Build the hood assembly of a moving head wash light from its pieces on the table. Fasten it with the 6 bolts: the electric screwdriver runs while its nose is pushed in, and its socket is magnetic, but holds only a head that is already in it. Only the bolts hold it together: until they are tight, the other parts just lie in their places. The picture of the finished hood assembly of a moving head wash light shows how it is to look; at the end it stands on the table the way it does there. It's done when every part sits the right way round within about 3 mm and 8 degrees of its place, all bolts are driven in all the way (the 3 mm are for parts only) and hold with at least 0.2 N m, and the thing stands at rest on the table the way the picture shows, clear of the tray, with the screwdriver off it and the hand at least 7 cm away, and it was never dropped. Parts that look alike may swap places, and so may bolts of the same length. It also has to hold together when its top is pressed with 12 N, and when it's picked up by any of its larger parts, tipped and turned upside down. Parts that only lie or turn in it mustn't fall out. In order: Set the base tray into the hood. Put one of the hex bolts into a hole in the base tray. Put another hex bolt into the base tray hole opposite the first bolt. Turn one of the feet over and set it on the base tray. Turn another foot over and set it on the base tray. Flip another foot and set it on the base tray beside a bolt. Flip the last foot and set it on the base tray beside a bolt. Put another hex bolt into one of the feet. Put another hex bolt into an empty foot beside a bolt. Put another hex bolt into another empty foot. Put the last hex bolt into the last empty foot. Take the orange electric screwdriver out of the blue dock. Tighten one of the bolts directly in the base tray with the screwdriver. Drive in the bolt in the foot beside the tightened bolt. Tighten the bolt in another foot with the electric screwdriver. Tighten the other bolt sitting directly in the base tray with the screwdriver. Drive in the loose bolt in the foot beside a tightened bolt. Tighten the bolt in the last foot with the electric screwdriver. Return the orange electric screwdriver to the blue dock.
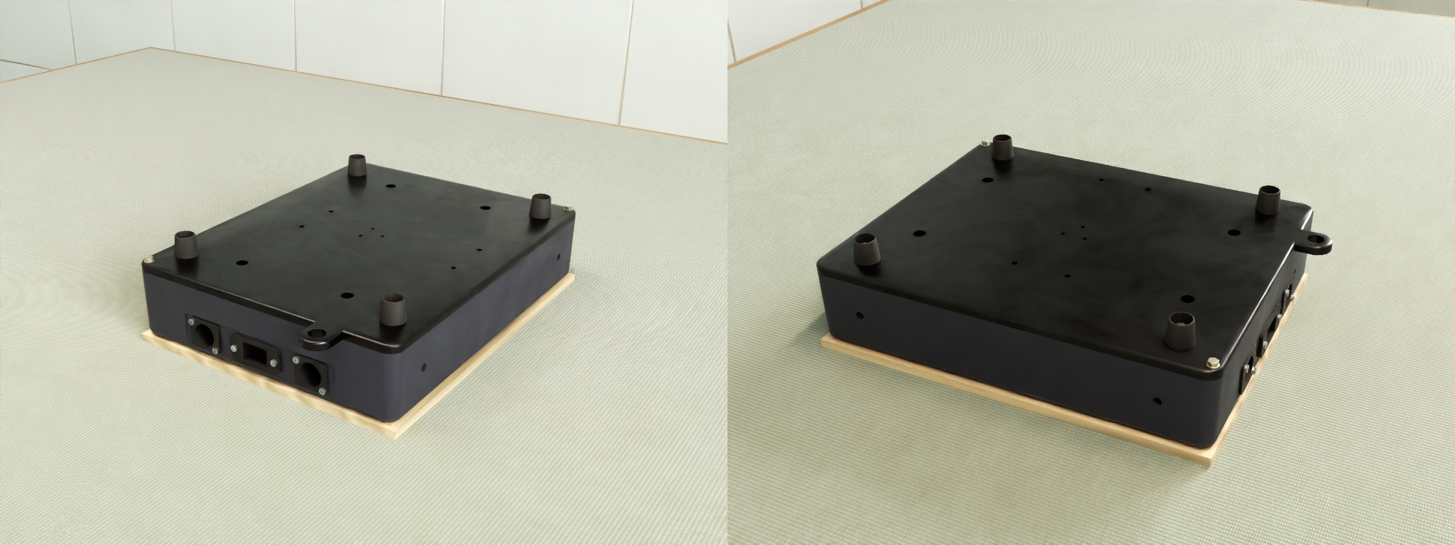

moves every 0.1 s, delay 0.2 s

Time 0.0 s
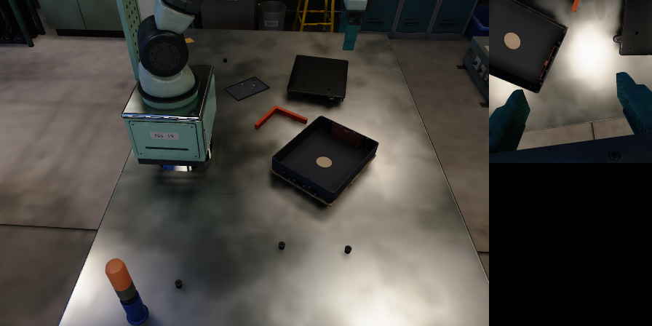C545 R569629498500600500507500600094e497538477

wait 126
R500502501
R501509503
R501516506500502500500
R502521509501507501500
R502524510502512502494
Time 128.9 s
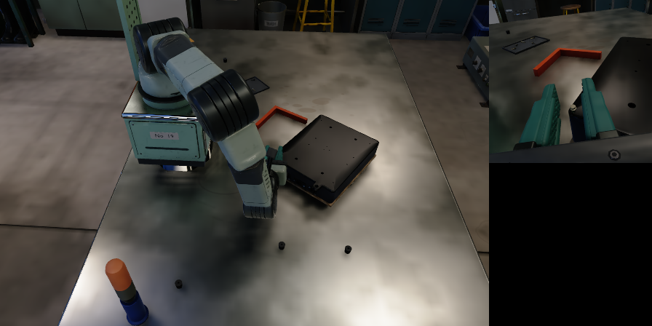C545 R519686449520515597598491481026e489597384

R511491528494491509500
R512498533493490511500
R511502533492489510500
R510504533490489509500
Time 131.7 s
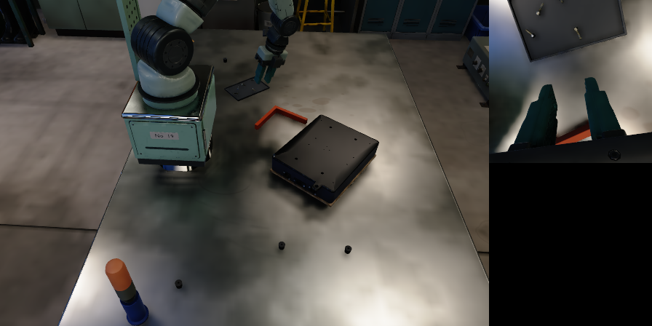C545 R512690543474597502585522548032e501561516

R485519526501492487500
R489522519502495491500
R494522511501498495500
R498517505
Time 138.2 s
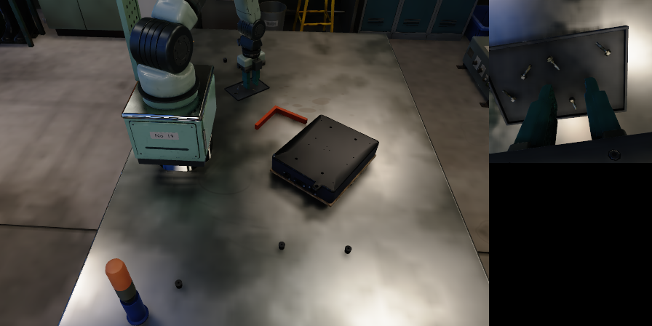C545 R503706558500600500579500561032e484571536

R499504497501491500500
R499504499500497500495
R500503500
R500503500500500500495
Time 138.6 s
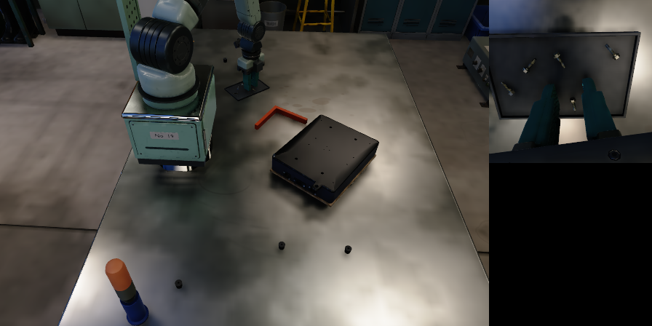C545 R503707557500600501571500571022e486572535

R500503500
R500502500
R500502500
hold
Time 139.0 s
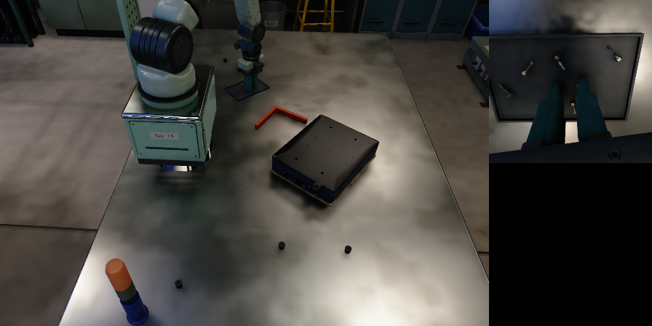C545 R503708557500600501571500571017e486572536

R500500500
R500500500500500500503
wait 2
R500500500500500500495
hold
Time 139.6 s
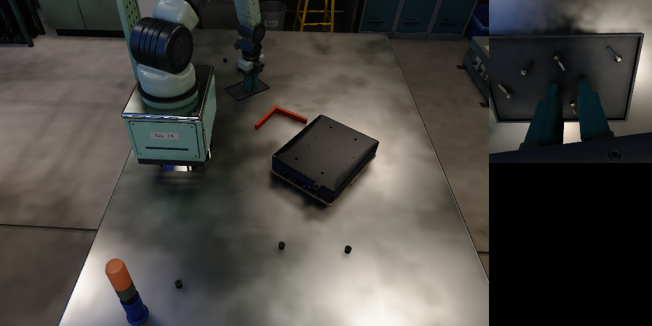C545 R503708557500600500571500571020e486573536

hold
R500500500500500500495
R500500500500500500495
R500500500500500500496
R500500500500500500497
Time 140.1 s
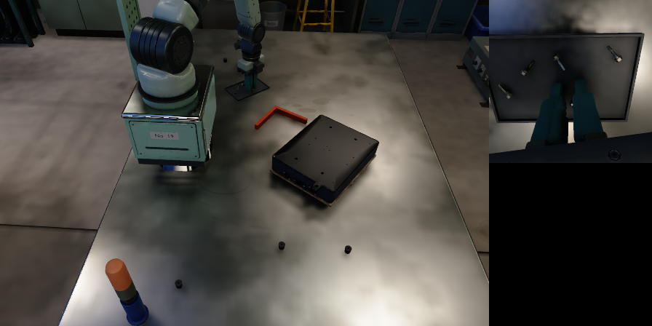C545 R503708557500600500571500571010e486573536

R500500500500500500497
hold
hold
hold
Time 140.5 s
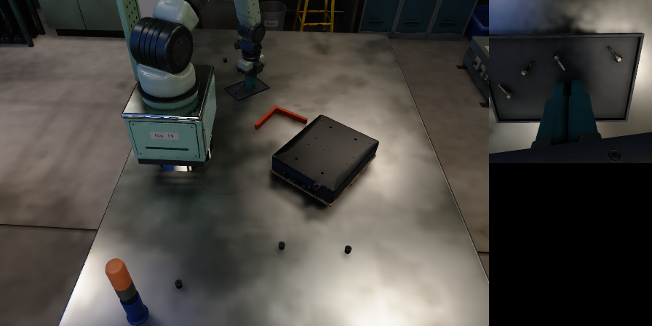C545 R503708557500600500571500571006e486573536

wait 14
R500496500
R499490500
R501482498500501501500
R504472496500502502500
R510468490500505506500
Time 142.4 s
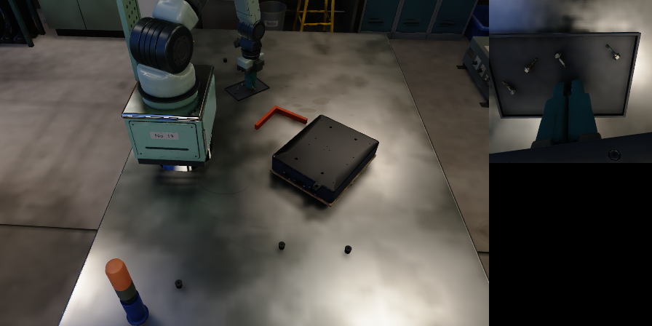C545 R503704557499600500571500570006e486569534

R517472481501509510500
R522475475502511513500
R524480474503511514500
R525484473505511513500
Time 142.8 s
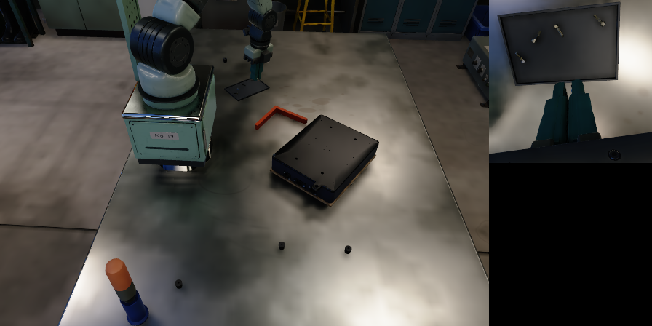C545 R510691549486599503578509561006e495560520

R527486471506511513500
R527488471507511513500
R528489471509511512500
R528491471510511510500
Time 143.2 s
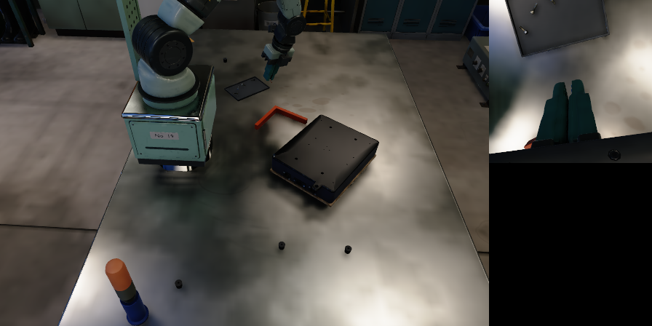C545 R521685537469594515585520549006e510559501

R528494472511511509500
R529496473512511509500
R530496472513511508500
R529497473513511506500
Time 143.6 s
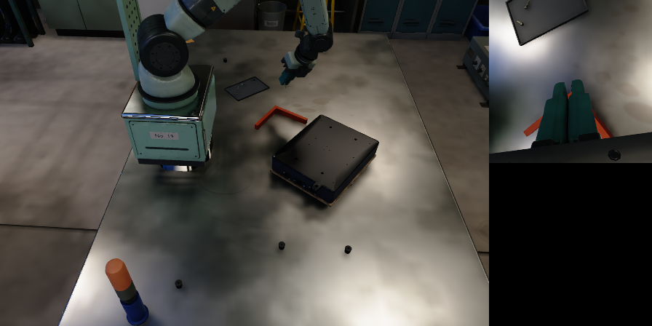C545 R534681525460584537589526538006e522563480

R529498474513511505500
R530498474514510504500
R531498471515511503500
R531497471515511501500
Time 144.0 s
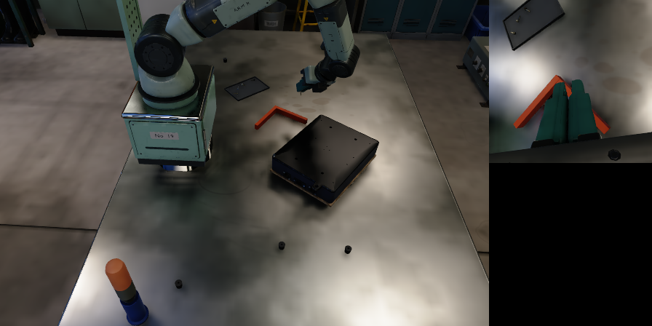C545 R547680513462571559592526529006e528571460

R531497471514511500500
R531497471514511499500
R532499470514512498500
R532500470514512497500
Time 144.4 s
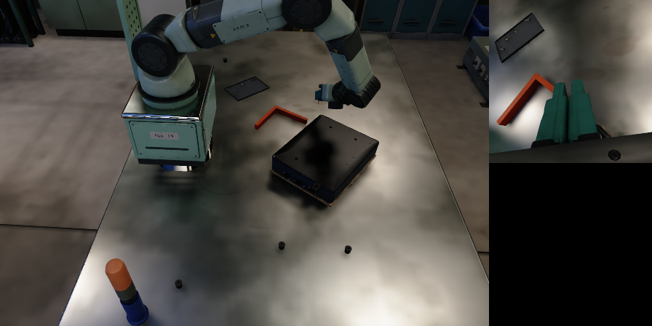C545 R561679500473555579596521518006e530580442

R532499469514511496500
R533499469513511496500
R535498469513512495500
R535497471513512493500
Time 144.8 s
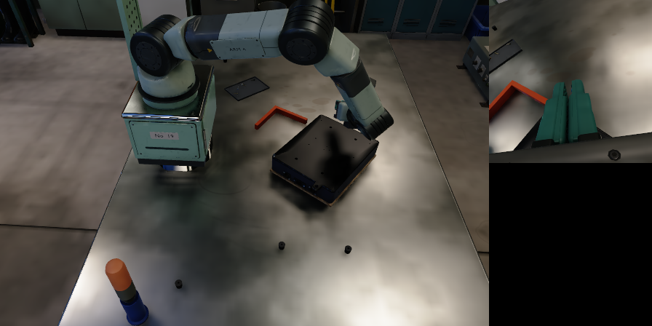C545 R574678488488541591599515506006e529590430

R534498470512512492500
R531500471510511493500
R530503471509510493500
R525508476507508495500
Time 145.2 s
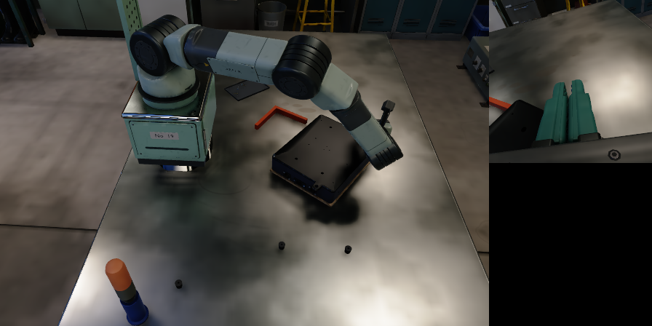C545 R590677473510522597599504489006e527607418

R517514484504505498500
R510516491501502499500
R504513498
R501508500
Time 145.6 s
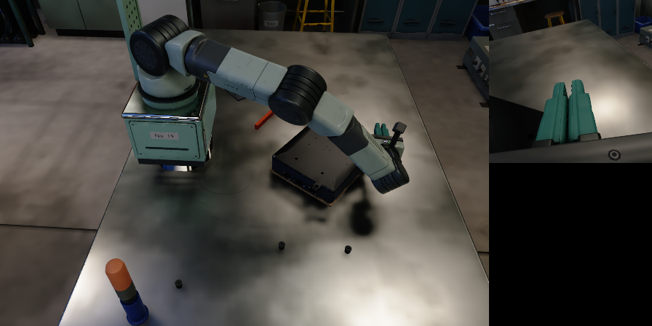C545 R598682465518514597598500481006e526619417

hold
hold
hold
hold
hold
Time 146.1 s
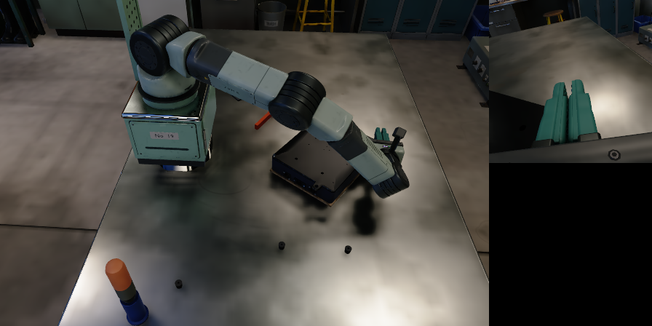C545 R599685465518515597598500481006e526623418

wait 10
R500502500
R500503501499499501500
R500504501
R501504500499500500500
R500504500
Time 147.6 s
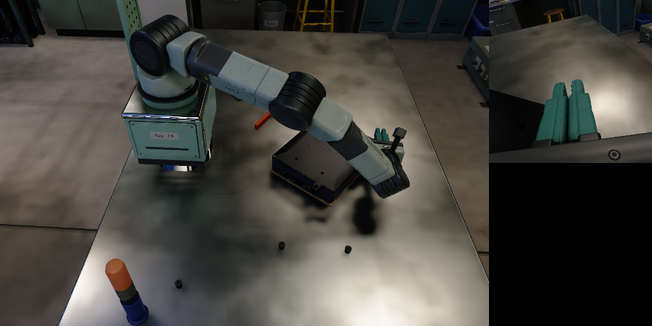C545 R599686465517516597598500482006e527624419

R500503500
R500502500
hold
hold
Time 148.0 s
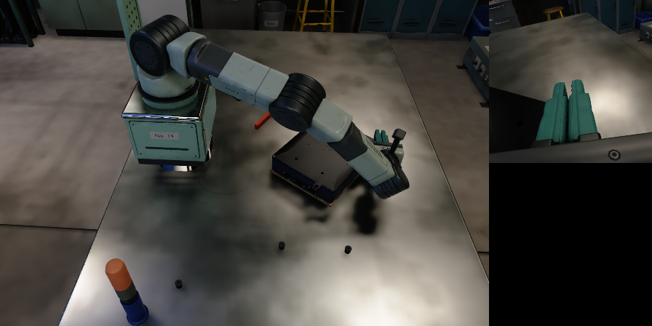C545 R599687465518516597598500482006e527625419

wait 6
R500500500500499500500
R500501500
R500502500
hold
R500502500
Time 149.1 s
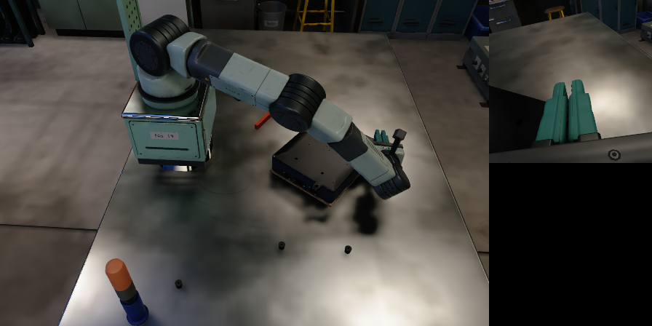C545 R599687465517516597599500483006e527626419

hold
R500502500
hold
R500502500
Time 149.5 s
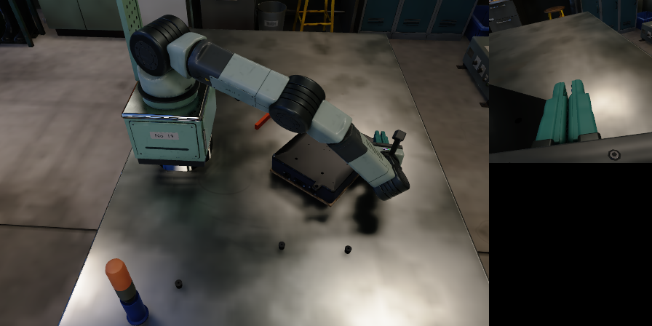C545 R599688465517516597599500483006e527626420

hold
R500502500
hold
R500502500
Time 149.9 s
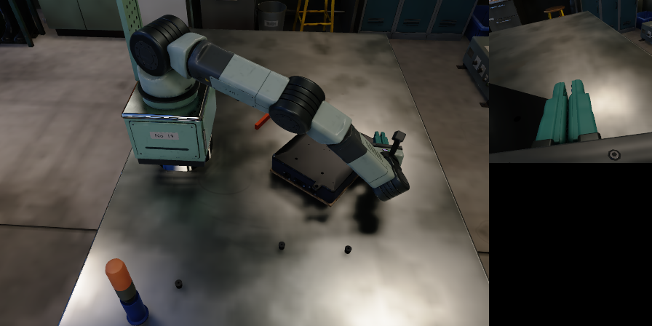C545 R599689465517516597599500483006e527628420

hold
hold
hold
hold
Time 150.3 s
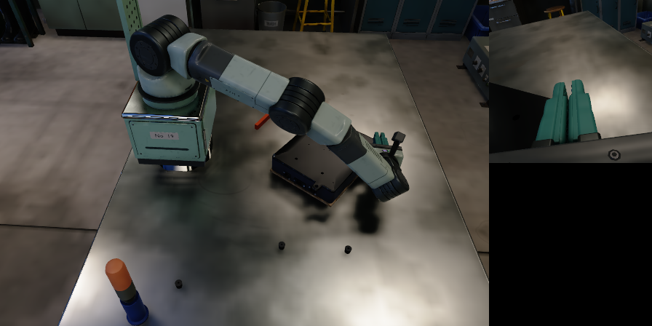C545 R599689465517516597599500483006e527628420

hold
hold
hold
R500500500500500500520
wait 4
